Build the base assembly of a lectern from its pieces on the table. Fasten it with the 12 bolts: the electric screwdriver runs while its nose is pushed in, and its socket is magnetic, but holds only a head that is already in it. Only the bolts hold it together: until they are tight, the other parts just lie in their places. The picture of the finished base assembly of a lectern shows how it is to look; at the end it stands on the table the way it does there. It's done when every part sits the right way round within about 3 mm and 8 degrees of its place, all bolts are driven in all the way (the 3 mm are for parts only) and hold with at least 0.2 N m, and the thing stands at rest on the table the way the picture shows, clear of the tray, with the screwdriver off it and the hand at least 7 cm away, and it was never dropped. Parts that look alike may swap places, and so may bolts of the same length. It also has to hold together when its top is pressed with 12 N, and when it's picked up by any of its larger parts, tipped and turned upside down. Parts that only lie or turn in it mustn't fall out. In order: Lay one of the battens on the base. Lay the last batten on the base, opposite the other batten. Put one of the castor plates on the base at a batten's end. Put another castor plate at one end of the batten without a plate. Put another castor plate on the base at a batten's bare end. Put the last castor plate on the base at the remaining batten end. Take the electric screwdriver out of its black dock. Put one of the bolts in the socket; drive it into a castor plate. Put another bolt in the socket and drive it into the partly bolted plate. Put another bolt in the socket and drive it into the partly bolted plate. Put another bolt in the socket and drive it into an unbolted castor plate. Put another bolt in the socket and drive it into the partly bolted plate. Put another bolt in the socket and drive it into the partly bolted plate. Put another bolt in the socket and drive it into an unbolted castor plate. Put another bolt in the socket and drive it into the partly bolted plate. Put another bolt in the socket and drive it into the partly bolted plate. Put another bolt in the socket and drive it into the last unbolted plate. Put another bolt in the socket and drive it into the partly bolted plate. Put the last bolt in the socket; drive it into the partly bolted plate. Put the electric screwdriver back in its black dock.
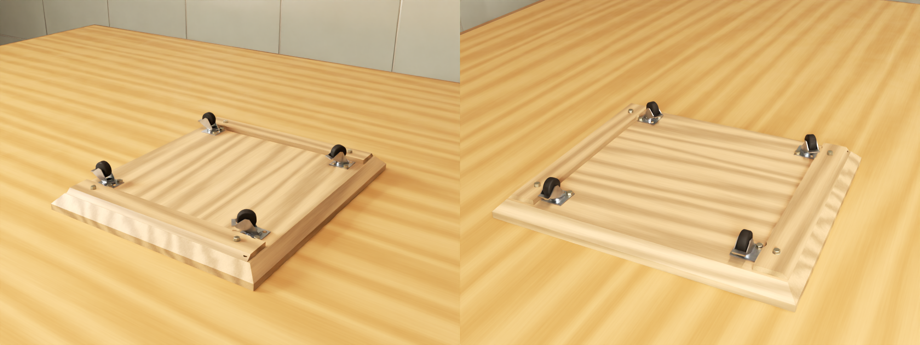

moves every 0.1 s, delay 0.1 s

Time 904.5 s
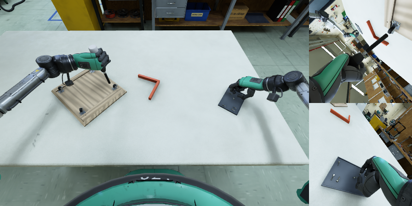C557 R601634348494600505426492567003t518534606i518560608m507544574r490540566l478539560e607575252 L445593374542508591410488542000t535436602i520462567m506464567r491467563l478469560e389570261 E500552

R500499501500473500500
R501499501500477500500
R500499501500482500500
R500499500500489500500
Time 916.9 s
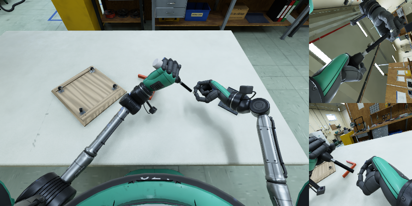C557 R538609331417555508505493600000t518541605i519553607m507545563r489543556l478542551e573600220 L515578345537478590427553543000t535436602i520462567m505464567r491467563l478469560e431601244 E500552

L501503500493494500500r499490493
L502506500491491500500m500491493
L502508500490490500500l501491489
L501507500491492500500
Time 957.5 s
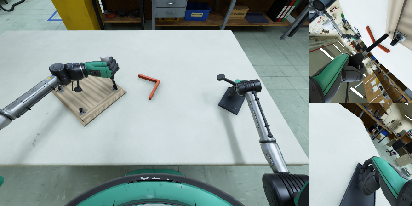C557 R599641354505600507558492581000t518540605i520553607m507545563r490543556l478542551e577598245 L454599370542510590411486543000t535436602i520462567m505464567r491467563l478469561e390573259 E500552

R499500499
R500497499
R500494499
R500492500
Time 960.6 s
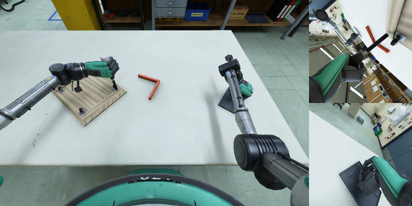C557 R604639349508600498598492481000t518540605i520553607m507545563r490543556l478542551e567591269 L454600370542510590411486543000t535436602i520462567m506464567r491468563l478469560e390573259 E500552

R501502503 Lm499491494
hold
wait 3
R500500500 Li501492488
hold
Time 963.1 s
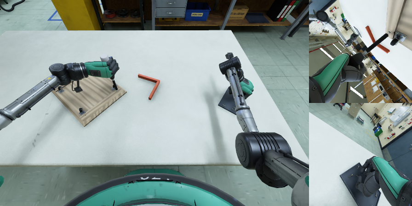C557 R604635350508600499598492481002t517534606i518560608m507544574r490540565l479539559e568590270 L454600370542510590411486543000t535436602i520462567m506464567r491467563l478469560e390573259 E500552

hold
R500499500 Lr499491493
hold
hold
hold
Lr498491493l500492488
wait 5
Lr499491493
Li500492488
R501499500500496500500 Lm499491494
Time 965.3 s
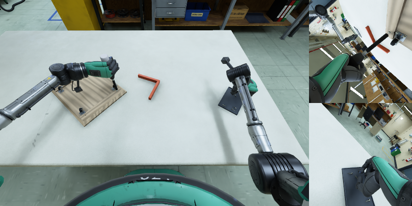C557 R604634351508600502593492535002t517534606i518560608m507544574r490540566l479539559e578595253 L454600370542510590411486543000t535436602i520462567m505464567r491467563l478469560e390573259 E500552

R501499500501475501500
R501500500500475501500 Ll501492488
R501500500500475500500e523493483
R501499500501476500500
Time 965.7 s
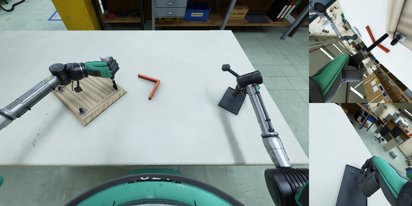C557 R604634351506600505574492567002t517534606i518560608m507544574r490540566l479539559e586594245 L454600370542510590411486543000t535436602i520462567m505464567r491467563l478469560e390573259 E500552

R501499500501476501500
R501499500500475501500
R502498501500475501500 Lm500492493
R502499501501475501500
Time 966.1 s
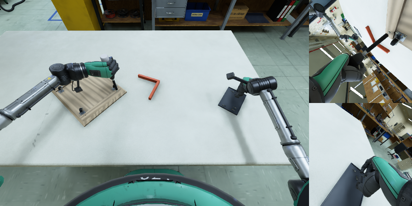C557 R604634351504600507544492589002t517534606i518560608m507544574r490540566l479539559e596589240 L454600370542510590411486543000t535436602i520462567m505464567r491467563l478469560e390573259 E500552

R501500501501475501500
R501500500500475500500 Lr499491493
R502499500500475500500
R502500501500476501500
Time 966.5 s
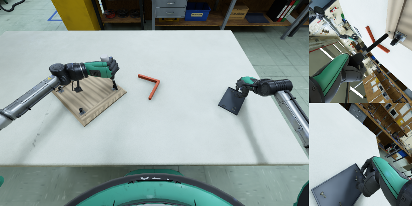C557 R604634352502600508508492599002t517534606i518560608m507544574r490540566l479539559e604582240 L454600370542510590411486543000t535436602i520462567m505464567r491467563l478469560e390573259 E500552

R502500501500476501500 Lm500491494
R502499501500475501500
R502499501500475501500
R502499501500475500500 Li501492488
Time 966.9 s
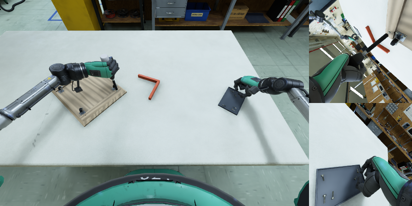C557 R605634352498600507471493595002t517534606i518560608m507544574r490540566l479539559e608576244 L454600370542510590411486543000t535436602i520462567m506464567r491467563l478469560e390573259 E500552

R501500500500475500500 Ll500492488
R500499501500475500500
R500499501500475500500
R501499501500475500500
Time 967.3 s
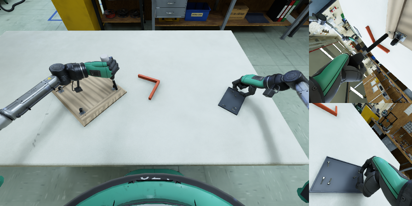C557 R605634352496600506438493578002t517534606i518560608m507544574r490540566l479539559e606575254 L454600370542510590411486543000t535436602i520462567m506464567r491467563l478469560e390573259 E500552

R501500501500475500500
R500500501500478500500
R499499500500484500500
R500499499500491500500
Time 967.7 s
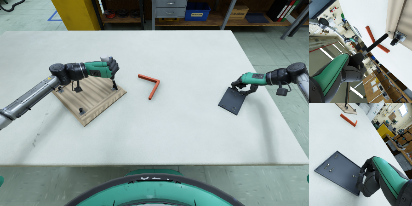C557 R605634353493600504416492553002t517534606i518560608m507544574r490540566l479539559e602571266 L454600370542510590411486543000t535436602i520462567m506464567r491467563l478469560e390573259 E500552

R500499499500496500500
hold
hold
Li500492488
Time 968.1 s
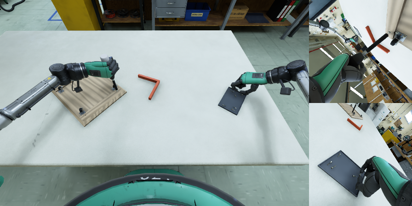C557 R605634353493600504413492548002t517534606i518560608m507544574r490540566l479539559e601571267 L454600370542510590411486543000t535436602i520462567m505464567r491467563l478469560e390573259 E500552

hold
Lm499491494
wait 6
R500501500500499500500
R500504499500496500500
R499507498500493500500
R498509497500491500500
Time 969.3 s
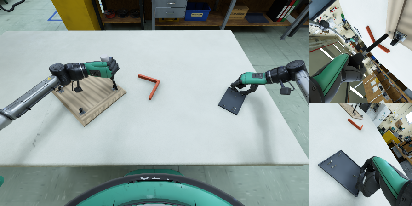C557 R605635352493600503411492545002t517534606i518560608m507544574r490540566l479539559e600570270 L454600370542510590411486543000t535436602i520462567m505464567r491467563l478469560e390573259 E500552

R498509498500492500500 Ll501492488
R500508499
R500506499500498500500
R500504499 Lm500491494
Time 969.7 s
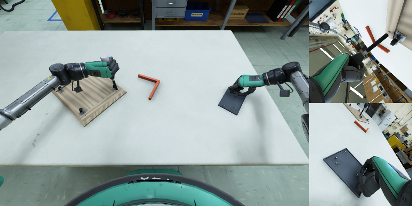C557 R605639352492600503407492537002t517534606i518560608m507544574r490540566l479539559e597568275 L454600370542510590411486543000t535436602i520462567m505464567r491467563l478469560e390573259 E500552

R500502500
hold
hold
hold
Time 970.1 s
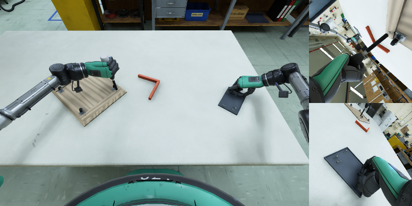C557 R604640352492600503407492536002t517534606i518560608m507544574r490540566l479539559e596567276 L454600370542510590411486543000t535436602i520462567m505464567r491467563l478469560e390573259 E500552

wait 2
R500500499
R500501499
R500502500 Lm500492493
R500503500 Ll500492489
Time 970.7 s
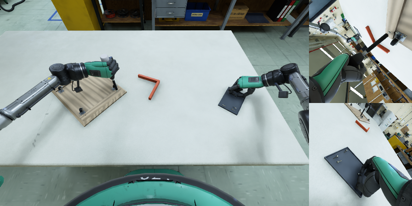C557 R604640352492600503407492536002t517534606i518560608m507544574r490540566l479539559e596567277 L454600370542510590411486543000t535436602i520462567m506464567r491467563l478469560e390573259 E500552

R500503500
R500504499
hold
Rt500500502
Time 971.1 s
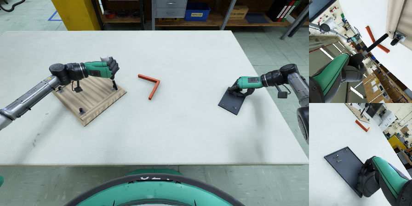C557 R605641352492600503407492536002t517535605i518560608m507544574r490540566l479539559e595567278 L454600370542510590411486543000t535436602i520462567m506464567r491467563l478469561e390573259 E500552

Rt500499501
Rt500502500i500497499r500500499
Rt501504499i501495498m500500497r500500497l500500498 Lm500491494
Rt501505498i501494497l500500497
Rt501504499m500500497r500500497
Rt500503500m500500497r500500497l501500497
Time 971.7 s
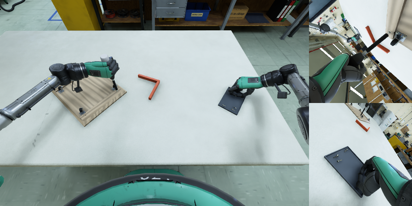C557 R604641352492600503407492536000t518539603i519555605m507544571r491540563l479539557e595567278 L454600370542510590411486543000t535436602i520462567m506464567r491467563l478469561e390573259 E500552

Ri500498500m500500497 Lm499491494
R500502500m500500497r500500497l501501498
R500503500t500502500i500497500m500500497r500500497l500500498
Rt500503500m500500497l500500498 Ll501492488
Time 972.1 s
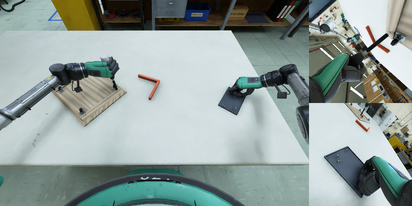C557 R605641352492600503407492536000t518540604i519554606m507544567r491540560l480539554e595566279 L454600370542509590411486543000t535436602i520462567m505464567r491467563l478469561e390573259 E500552

Rm500500497r499501498l500500498
Ri500497499m500500497r499501498
Rm500501498l500501499
Rr500501499
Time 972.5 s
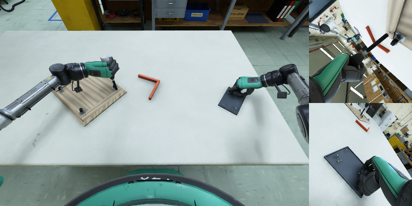C557 R605641352492600503407492536000t518540604i519554606m507545563r490541557l479540552e595566279 L454600370542510590411486543000t535436602i520462567m505464567r491467563l478469561e390573259 E500552

R500503499l500501499
Rr500501499l500501499
Rr500501499
Rr500501499l500501500
Rr500502499l500501500
Re493506501
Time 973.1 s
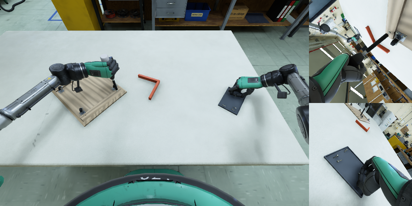C557 R604641352492600503407492536000t518540604i519554606m507545563r490542556l478542551e595566278 L454600370542510590411486543000t535436602i520462567m505464567r491467563l478469561e390573259 E500552

hold
R500501499 Lm500492493
R500497499t500501500i500498500
R500494499m500500502r500499502l501499501
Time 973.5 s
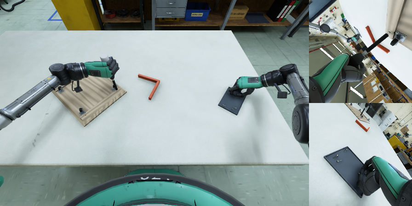C557 R604641352492600503407492536000t518541604i519554607m507545563r490543556l478542551e593569277 L454600370542510590411486543000t535436602i520462567m505464567r491467563l478469561e390573259 E500552

R500492499m500499503r500499503l501499502 Li500492489
R500494499t501503499i501497498
Rt501504499i501496498m499500500r499500501
Rt501504498r499500499
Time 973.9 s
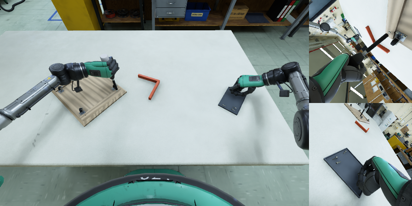C557 R604638352492600503407492536000t518541605i519554607m507544566r490542558l479541553e594570276 L454600370542510590411486543000t535436602i520462567m506464567r491467563l478469561e390573259 E500552

Rt500505498i500495498m500501498l500501499 Lm500491494l500492488
Rr500501498
Ri501495497l500501499
Rt501505497m500500499l500500499
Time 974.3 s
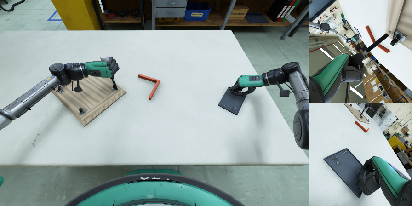C557 R604639352492600503407492536000t518541605i519553607m507545564r490543557l478542552e594570276 L454600370542510590411486543000t535436602i520462567m506464567r491467563l478469560e390573259 E500552

Rr500500499
hold
hold
R500498499 L500496500
R500495499 L501489500
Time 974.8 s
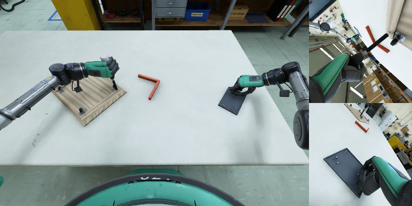C557 R604638352492600503407492536000t518541605i519553607m507545563r490543556l478542551e594570275 L454600370542510590411486543000t535436602i520462567m506464567r491467563l478469560e390573259 E500552

R500491499 L502481499
R499486500500501500500 L504474498
R495484499498503502500 L509472496499500497500
R487484496496507506500 L517478492499500493500r499490494
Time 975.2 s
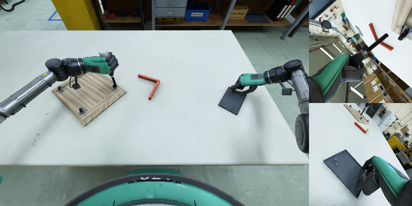C557 R604634351492600502407492537000t518541605i519553607m507545563r490543556l478542551e596572272 L456591370542509590411486543000t535436602i520462567m506464567r491467563l478469560e387569259 E500552

R481485493495510509500 L525486488500500490500
R477488491494512510500 L528489487500500489500
R475490490493514512500 L528490487500500488500
R473492490492514512500 L528492487500500488500r499491493
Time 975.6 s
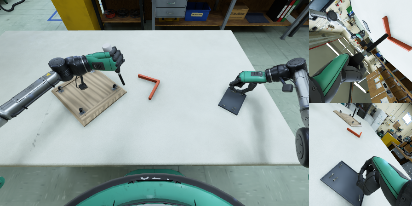C557 R595628348480598497416484552000t518541605i519553607m507545563r490543556l478542551e596580263 L466585365543504590410500543000t535436602i520462567m506464567r491467563l478469561e390574257 E500552

R473493490492514512500 L528492486500500488500
R473493491492514512500 L528491486500500489500
R473493491492514512500 L528491487500500489500m499492493
R474493490493514512500 L529492487500500488500
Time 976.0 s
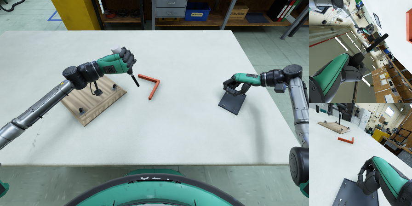C557 R582625344462592492433478571000t518541605i519553607m507545563r490543556l478542551e592587254 L479581359543496590411515543000t535436602i520462567m506464567r491467563l478469561e396582254 E500552

R474493490493515512500 L529492486500500488500i501492488
R474493490492515512500 L528491486499500489500
R473493490492514512500 L528491487500500489500
R473493490493514512500e487511476 L528492489500500488500r499491493
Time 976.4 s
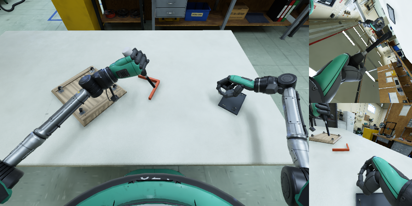C557 R570621340445583492454477586000t518541605i519553607m507545563r490543556l478542551e587594243 L491577354541489590415531543000t535436602i520462567m505464567r491467563l478469560e406591250 E500552

R473493490493514512500 L528492489500500488500m500491494
R473493490492514512500 L529491487500500489500
R473493490492514512500 L528492486499500490500l501492488
R472493489493514512500 L527494487499500490500
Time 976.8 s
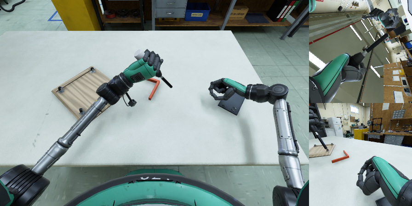C557 R558618336430571497477481596000t518541605i519553607m507545563r490543556l478542551e580598233 L503574349538481590421545543000t535436602i520462567m505464567r491467563l478469560e420598246 E500552

R472493488493514512500 L523498490500501492500i500492488
R472492488493513511500 L517502495500501496500
R475491491494510509500e489502478 L511505499
R481491495496507506500e500499485 L507506500
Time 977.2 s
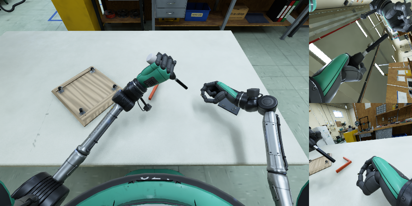C557 R545614332419558506500490599000t518541605i519553607m507545563r490543556l478542551e571601222 L512574345537478590426552543000t535436602i520462567m506464567r491467563l478469560e428601244 E500552

R487491498498504504500 L506506500499500500500
R490491499 L507505499
R492493499i501496498 L506505499
R494495500 L504504500
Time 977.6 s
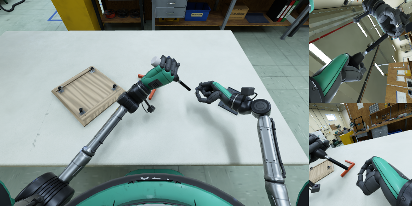C557 R540610331417555509506493600000t518541605i519553607m507545563r490543556l478542551e571601220 L515576345537478590426552543000t535436602i520462567m506464567r491467563l478469560e431601243 E500552

R496496500 L503503500
hold
Lr498491493l500492488
hold
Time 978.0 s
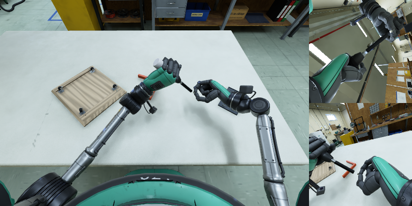C557 R538609331417555508505493600000t518541605i520553607m507545563r490543556l478542551e571601220 L516578345537478590426552543000t535436602i520462567m505464567r491467563l478469560e432602243 E500552

hold
hold
hold
hold
Lr499491493
hold
hold
L500499500
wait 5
Ll501492488
L500500500499499500500r499491493
L500503501495495500500
L501506501491491500500
L502506500490490500500
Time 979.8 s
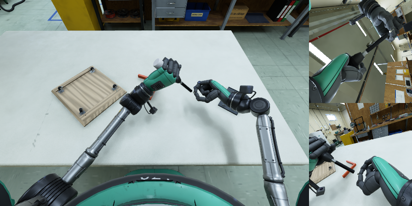C557 R538609331417555508505493600000t518541605i520553607m507545563r490543556l478542551e571601220 L516579346532482593424554537000t535436602i520462567m505464567r491467563l478469560e434602240 E500552

L502506500491491500500
R500499500 L502504500494495500500
L501503500
L501501500
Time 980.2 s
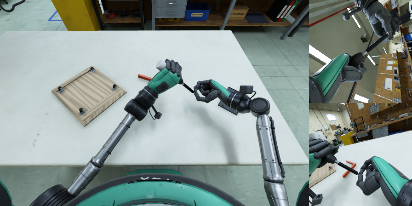C557 R538609331417555509505493600000t518541605i520553607m507545563r490543556l478542551e571601220 L516582346523492597421557523000t535436602i520462567m505464567r491467563l478469560e437603236 E500552

L502500500501502500500
L504498499506507500500
L506496498511511500500
L506495498513513500500
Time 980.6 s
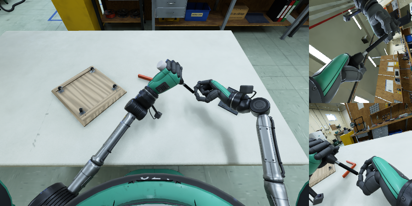C557 R538609331417555509505493600000t518541605i520553607m507545563r490543556l478542551e571601220 L517581346529486595423556532000t535436602i520462567m505464567r491467563l478469560e436602241 E500552

L505495498513513500500
L505495497513513500500
L505495496513513500500m499491494
Rt502506497 L505495496513513500500
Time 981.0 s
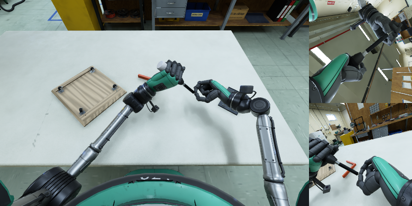C557 R538609331417555508505493600000t518541605i520553607m507545563r490543556l478542551e571601220 L520578344547468582432547557000t535436602i520462567m505464567r491467563l478469560e434600251 E500552

L505495496513513500500l500492488
L505495496512513500500
Ri500495498 L505495495512513500500
L504495494512514500500
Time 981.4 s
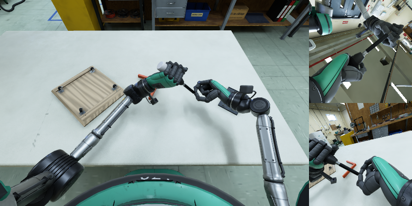C557 R538609331417555509505493600000t518541606i519553607m507545563r490543556l478542551e571601220 L523576342560453564445534576000t535436602i520462567m505464567r491467563l478469560e435596261 E500552

L504495494513514500500
L504495494512513500500i500492489
L504496493512513501500m500491494
L504496493512513500500
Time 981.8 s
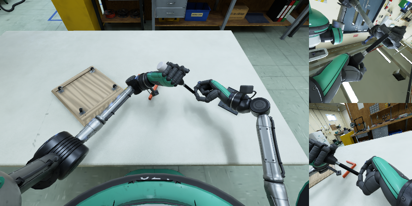C557 R538609331417555509505493600000t518540606i519553608m507545563r490543556l478542551e571601220 L525574338571442541462517591000t535436602i520462567m505464567r491467563l478469560e438590272 E500552

L503497493512514500500
L503497492512514500500
Rt501507496 L503497494509510500500
L502499499499500500500
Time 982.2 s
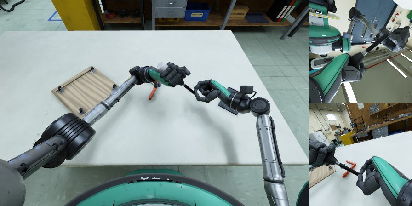C557 R538609331417555509505493600000t518540606i519553608m507545563r490543556l478542551e571601220 L526573334576437515480499598000t535436602i520462567m505464567r491467563l478469560e444583281 E500552

L500500504490491500500
Ri501496497 L498500506486487500500
L498501507485487500500i501492489r500491493l501492488
L497502507485487499500
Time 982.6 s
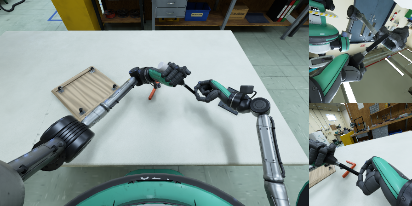C557 R538609331417555509505493600000t518541606i519553608m507545563r490543556l478542551e571601220 L526574337574440531469510594000t535436602i520462567m505464568r491467563l478469560e439589274 E500552

L497503507485486499500
L497503506485486500500m500492493
L496502505485486500500r499491493
L495503505485486499500
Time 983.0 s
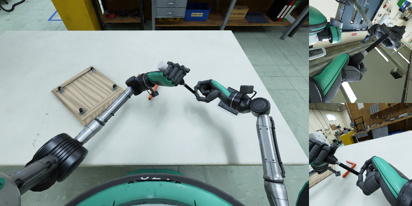C557 R538609331417555508505493600000t518541606i519553608m507545563r490543556l478542551e571601220 L524575341566449556451527583000t535436602i520462567m505464567r491467563l478469560e435595263 E500552

L495504505485486499500
L495504504485486499500
L495504504486486500500i500492489r498491493
L495505503486486500500m500491494
